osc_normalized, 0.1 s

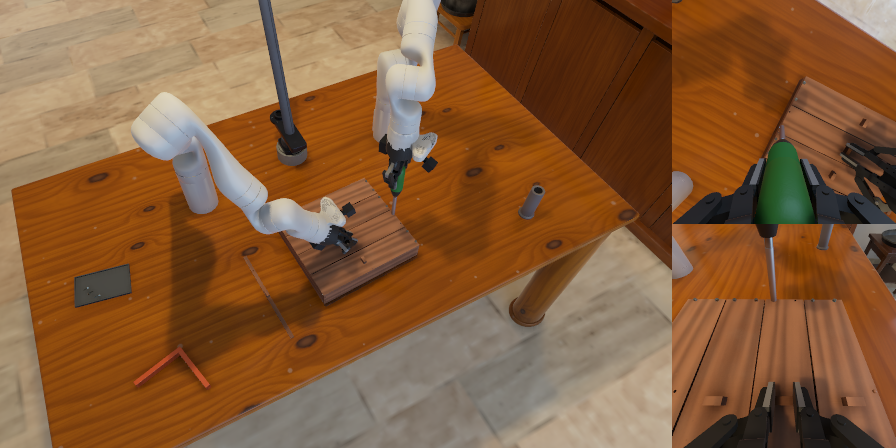R 429 -17 846, -4 64 -77, 100 7 0, 19. L 399 141 986, 0 2 -100, 50 -87 -1, 37. Camera 1078 -391 1966, -51 27 -82, 45 89 1

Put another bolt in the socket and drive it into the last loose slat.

[0.000, 0.000, 0.000, 0.000, 0.000, 0.000, 0.56, 0.000, 0.001, 0.019, 0.000, 0.000, 0.000, 1.00]
